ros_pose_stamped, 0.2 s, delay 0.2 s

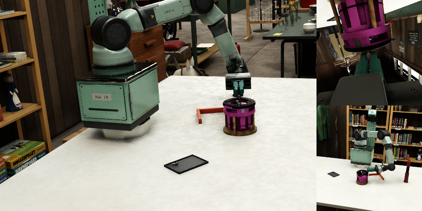R 406 144 129, 27 -95 -15, 96 28 0, 8. Camera 847 -1475 603, -41 86 -29, 91 40 -8
pose: {position: {x: 0.4065, y: 0.1438, z: 0.1292}, orientation: {x: 0.456, y: 0.604, z: -0.392, w: 0.523}}
gripper: {position: 0.0081}

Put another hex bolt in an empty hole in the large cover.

pose: {position: {x: 0.4075, y: 0.1430, z: 0.1283}, orientation: {x: 0.458, y: 0.601, z: -0.391, w: 0.526}}
gripper: {position: 0.0191}
